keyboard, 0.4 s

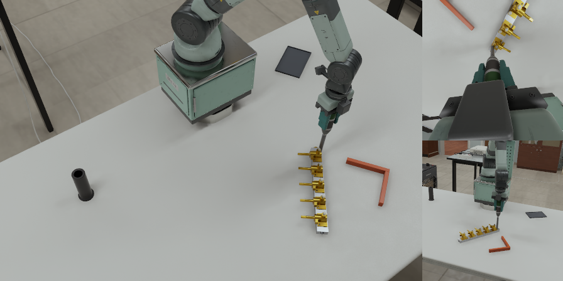R 342 1103 928, 0 100 0, -82 0 -57, 32. Camera 1276, 0 79 61, 100 0 0

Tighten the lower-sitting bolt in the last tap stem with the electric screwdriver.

> f2 x10
